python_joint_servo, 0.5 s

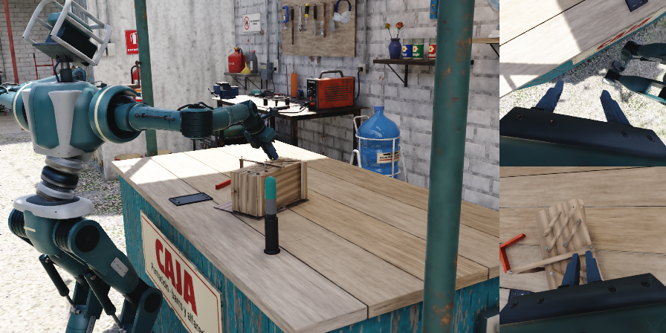R joints 97 95 -98 108 -108 57 31, 455 -517 200, 56 -12 -82, -22 -98 0, 12. L joints 105 82 -89 114 -70 87 -36, 391 324 274, 11 -32 -94, -94 -34 0, 69. Torso joints 367. Base. Camera -1024 -1475 599, 79 56 -24, 57 -82 -3
right.servo_j([1.688, 1.660, -1.717, 1.887, -1.888, 1.001, 0.538])
right.gripper.move(0.012)
left.servo_j([1.827, 1.424, -1.558, 1.987, -1.222, 1.520, -0.626])
left.gripper.move(0.069)
torso.move(0.367)
base.move(0.000, 0.000, 0.000)

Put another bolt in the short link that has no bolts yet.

right.servo_j([1.702, 1.441, -1.651, 1.931, -1.899, 1.401, 1.067])
